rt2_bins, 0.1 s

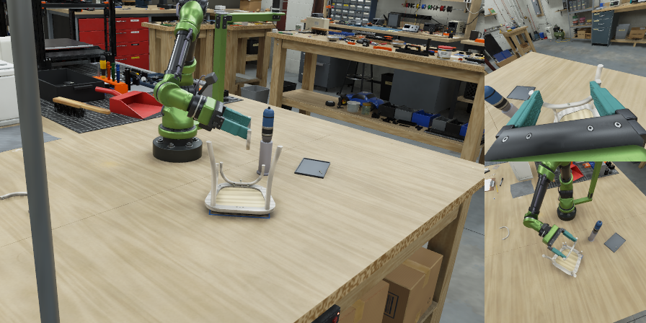R 399 -110 220, 69 63 -35, 67 -74 0, 91. Camera 1208 -1032 596, -62 70 -36, 73 68 6

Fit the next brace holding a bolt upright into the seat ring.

0 141 138 122 128 128 128 0
